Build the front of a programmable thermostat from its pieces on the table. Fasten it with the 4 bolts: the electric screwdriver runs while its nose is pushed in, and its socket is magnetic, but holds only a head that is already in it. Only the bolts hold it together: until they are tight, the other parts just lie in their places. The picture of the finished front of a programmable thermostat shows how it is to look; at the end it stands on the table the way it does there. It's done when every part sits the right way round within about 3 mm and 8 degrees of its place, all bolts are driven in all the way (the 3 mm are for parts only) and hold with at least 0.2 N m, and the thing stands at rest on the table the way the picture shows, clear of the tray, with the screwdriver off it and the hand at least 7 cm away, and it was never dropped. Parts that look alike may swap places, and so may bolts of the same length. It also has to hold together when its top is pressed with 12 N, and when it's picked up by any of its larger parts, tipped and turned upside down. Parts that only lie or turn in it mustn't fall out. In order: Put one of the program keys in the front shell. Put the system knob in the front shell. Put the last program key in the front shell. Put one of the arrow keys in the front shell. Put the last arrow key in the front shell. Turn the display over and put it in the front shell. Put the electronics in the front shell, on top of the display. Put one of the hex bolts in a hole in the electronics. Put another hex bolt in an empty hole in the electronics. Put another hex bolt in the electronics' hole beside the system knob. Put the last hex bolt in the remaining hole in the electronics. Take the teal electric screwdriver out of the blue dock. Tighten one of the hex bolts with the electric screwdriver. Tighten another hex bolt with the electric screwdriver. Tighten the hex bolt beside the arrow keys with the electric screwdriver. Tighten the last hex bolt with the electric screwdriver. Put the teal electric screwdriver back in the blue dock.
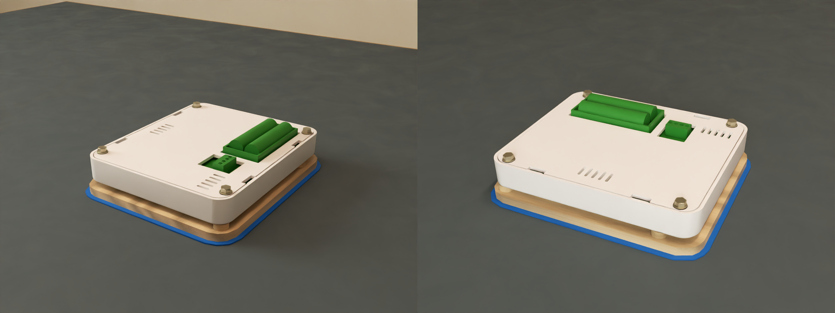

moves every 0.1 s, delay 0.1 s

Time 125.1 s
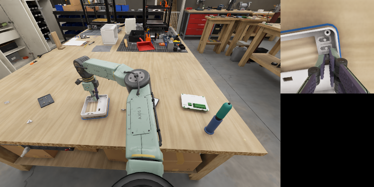C541 R424631389500600500504500600008e498566337

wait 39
R500500500
R500491500
R501480500500500499540
R512473495500500500540
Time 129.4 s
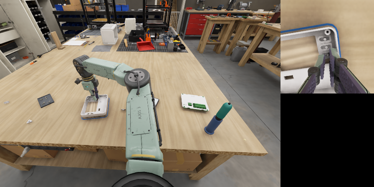C542 R424629389500600500504500600008e498565337

R525474488500500500540
R538485484500501500500
R544496481500502500500
R548501480499502500500
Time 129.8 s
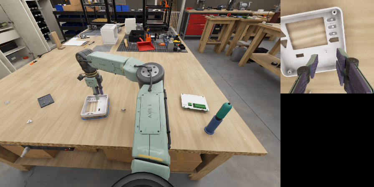C541 R436620384500600500505500600040e509558335

R549500480499502500500
R549501480
R549502480499501500500
R547502482499502500500
